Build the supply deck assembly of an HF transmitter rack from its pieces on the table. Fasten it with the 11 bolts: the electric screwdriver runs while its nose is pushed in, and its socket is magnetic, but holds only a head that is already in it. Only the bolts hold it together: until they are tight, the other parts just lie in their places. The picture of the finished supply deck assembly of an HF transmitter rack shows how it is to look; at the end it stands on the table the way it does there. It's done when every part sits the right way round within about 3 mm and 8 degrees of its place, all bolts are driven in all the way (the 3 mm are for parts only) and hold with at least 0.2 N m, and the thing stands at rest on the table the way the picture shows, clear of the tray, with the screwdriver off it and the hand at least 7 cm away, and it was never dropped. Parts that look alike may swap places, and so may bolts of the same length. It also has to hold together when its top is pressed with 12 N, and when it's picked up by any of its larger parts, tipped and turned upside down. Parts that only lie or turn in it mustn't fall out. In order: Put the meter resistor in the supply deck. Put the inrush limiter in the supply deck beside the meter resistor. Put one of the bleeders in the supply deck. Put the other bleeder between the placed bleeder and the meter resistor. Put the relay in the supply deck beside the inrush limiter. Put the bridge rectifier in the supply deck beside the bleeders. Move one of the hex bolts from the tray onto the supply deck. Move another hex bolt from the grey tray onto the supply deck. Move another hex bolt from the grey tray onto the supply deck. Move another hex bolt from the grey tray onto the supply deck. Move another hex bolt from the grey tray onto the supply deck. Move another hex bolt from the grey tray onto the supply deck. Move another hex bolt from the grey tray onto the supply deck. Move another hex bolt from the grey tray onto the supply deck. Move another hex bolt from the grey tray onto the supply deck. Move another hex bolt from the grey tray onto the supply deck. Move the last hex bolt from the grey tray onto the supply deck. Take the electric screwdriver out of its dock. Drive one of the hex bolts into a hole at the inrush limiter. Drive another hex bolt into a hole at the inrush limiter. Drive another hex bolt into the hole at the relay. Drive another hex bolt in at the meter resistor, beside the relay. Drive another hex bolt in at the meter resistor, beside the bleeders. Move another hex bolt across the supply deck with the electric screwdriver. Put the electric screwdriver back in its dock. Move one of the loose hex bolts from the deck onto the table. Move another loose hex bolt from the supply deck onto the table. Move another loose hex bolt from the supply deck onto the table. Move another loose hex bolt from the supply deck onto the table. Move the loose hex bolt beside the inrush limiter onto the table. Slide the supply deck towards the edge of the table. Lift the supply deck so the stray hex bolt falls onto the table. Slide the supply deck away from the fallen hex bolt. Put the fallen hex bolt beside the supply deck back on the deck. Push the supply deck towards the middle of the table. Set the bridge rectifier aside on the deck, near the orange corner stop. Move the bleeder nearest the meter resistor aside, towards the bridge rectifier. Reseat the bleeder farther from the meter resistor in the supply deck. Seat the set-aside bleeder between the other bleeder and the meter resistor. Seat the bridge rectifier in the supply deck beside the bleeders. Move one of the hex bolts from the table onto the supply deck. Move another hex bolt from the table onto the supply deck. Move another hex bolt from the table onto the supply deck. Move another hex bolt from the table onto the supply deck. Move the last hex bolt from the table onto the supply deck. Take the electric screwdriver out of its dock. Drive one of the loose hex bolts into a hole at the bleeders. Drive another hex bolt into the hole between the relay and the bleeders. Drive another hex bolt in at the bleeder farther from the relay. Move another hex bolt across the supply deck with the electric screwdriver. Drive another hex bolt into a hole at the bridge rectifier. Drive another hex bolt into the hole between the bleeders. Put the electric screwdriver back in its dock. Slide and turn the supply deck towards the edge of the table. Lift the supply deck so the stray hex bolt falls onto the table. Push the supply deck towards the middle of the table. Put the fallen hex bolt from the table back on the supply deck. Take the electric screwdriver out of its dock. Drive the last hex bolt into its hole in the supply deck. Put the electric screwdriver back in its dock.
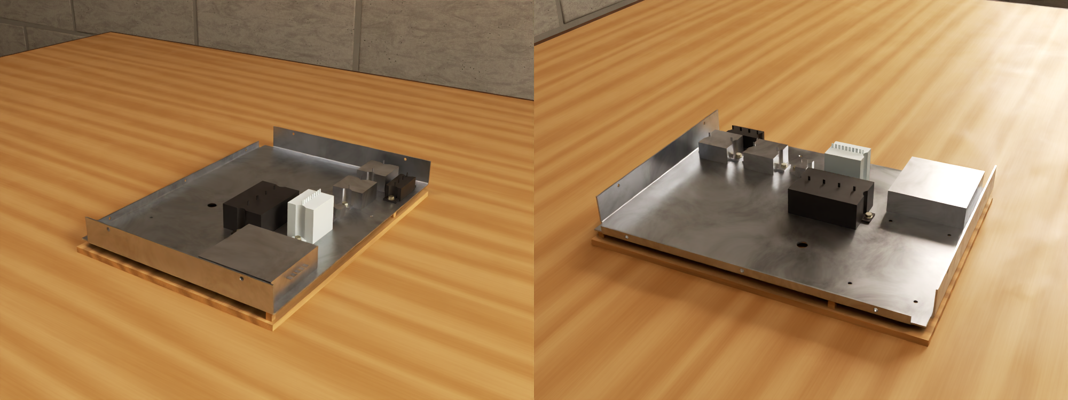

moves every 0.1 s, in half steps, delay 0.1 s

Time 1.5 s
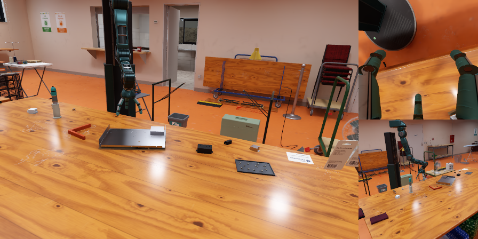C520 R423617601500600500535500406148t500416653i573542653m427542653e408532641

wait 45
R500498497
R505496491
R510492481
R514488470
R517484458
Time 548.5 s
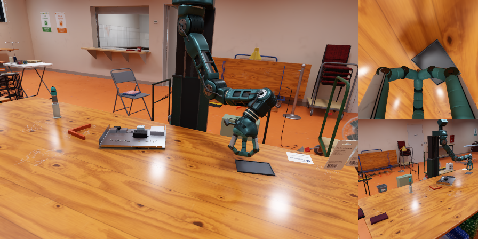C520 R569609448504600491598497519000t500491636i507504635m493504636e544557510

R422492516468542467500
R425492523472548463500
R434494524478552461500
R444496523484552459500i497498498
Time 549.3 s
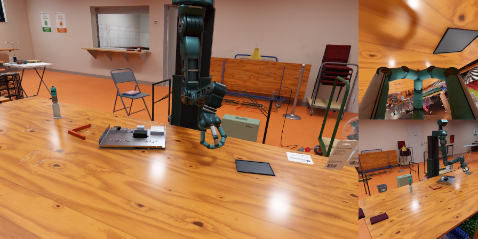C520 R544606455528580447576448461000t500491636i507504635m493504636e519571538

R466502518502558462500
R463502518505558465500
R463500518506558466500
R466500518507560465500
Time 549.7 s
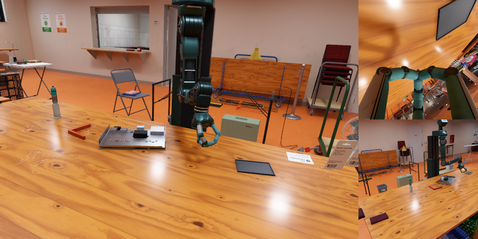C520 R536606459525573436536432436000t500491636i507504635m493504636e515572546

R467500517509562467500
R466500518511562470500
R464500519513560471500
R464500519514562470500
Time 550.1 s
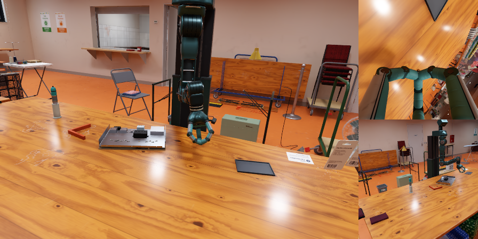C520 R529605463512573432488433426000t500491636i507504635m493504636e515572551

R466500518515562472500
R466500518517562473500
R464500517516562476500
R463500518518564477500
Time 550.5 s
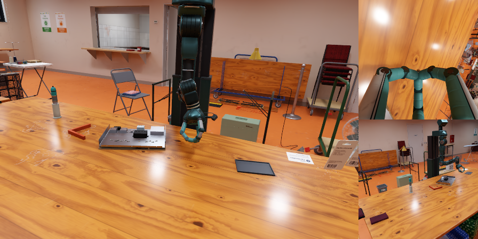C520 R521606467499579438444448435000t500491636i507504635m493504636e515572554

R460500520518564477500
R457500520519564479500
R456500519519564479500
R454496517517564480500
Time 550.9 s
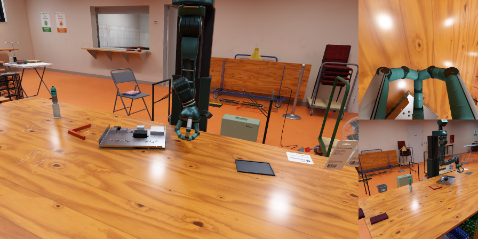C520 R513606472487587453413467464000t500491636i507504635m493504636e516572554

R453494518516566482500
R453494518514566483500
R450494518514566483500
R443492519514566483500
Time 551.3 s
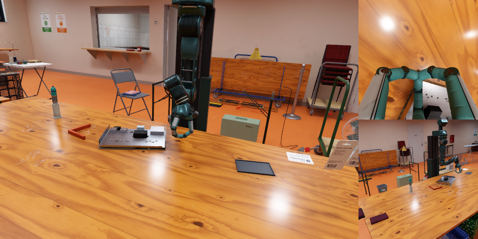C520 R503605476482594472402483507000t500491636i507504635m493504636e516572551

R440494519512566483500
R437496518507568484500
R437498521507568484500
R438502526506568485500
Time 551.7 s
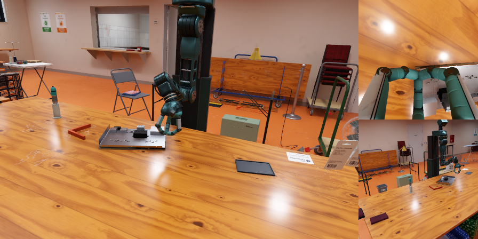C520 R490604480485598488415493552000t500491636i507504635m493504636e515572548

R439504527504568486500
R443506529503568487500
R442506530503568487500
R442508533502568490500
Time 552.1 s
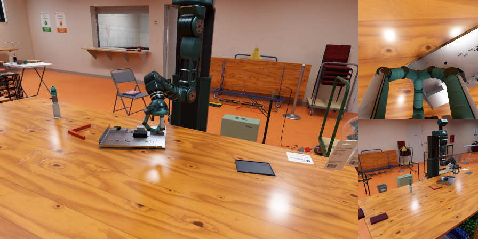C520 R478604486493600497450499586000t500491636i507504635m493504636e514572548

R440512531502568493500
R436516530502568496500
R434518527500568497500
R435518525500564500500
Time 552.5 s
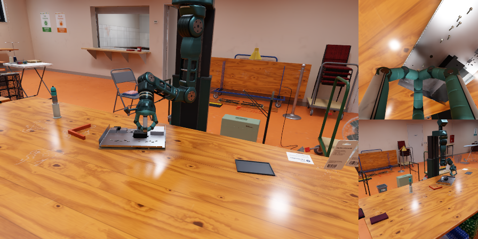C520 R465607493500600500498500600000t500491636i507504635m493504636e514572548

R442520525501556502500
R454520520501544504500
R467520514501532504500
R481518508500518503500
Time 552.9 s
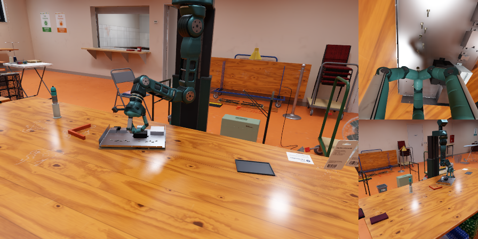C520 R453611498501600500538500592000t500491636i507504635m493504636e513572548

R493514504500508503500
hold
R500502500
hold
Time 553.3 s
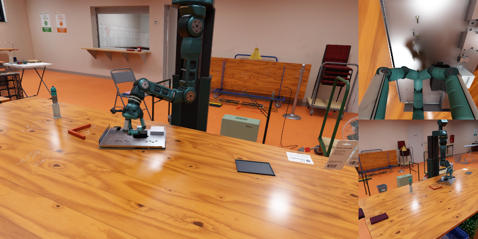C520 R451614499499600500546501589000t500491636i507504635m493504636e514572548

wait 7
R500502500
R500508500
R500516500
R499522498
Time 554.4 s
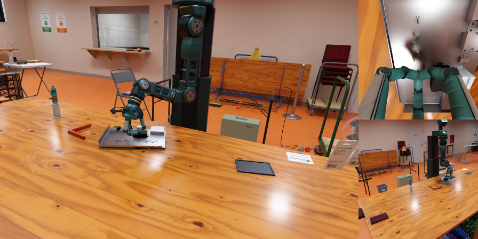C520 R450615499499600500546501589000t500491636i507504635m493504636e514572548

R499526498
R500528500
R503526500
R501518502
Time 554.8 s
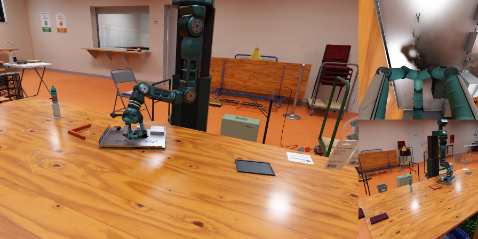C520 R450620499499600500546501589000t500491636i507504635m493504636e515572548

R501510502
R500506500
R499504498t500501500i499499500m501499499
Rt500499501i501500501m499500501
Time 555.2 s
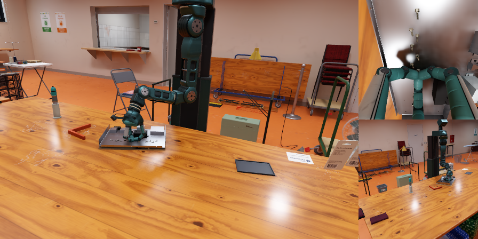C520 R450623499499600500546501589000t500491636i507504635m493504636e515572549

Rt500495501i504503501m495503501
Rt500493500i506504500m494504500
Ri505503500m493504500
Rt500497500
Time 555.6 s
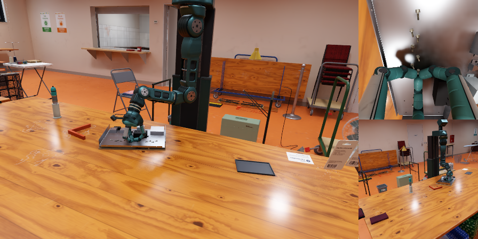C520 R450623499499600500546501589008t500487636i510506636m490506636e515572549

Rm499501500
hold
hold
hold
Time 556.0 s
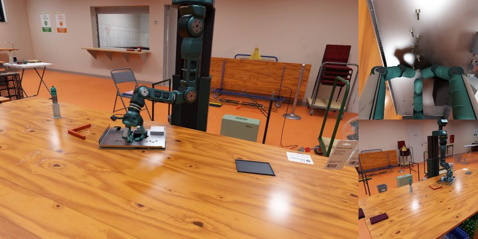C520 R450623499499600500546501589015t500484636i513508636m486508636e515572549

hold
hold
hold
hold
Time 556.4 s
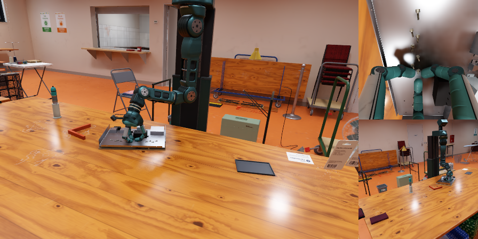C520 R450623499499600500546501589015t500484636i513508636m486508636e515572549

hold
hold
hold
hold
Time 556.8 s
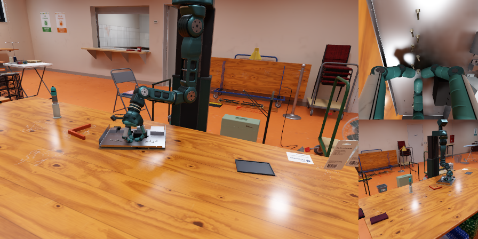C520 R450623499499600500546501589015t500484636i513508636m486508636e515572549

hold
hold
hold
hold
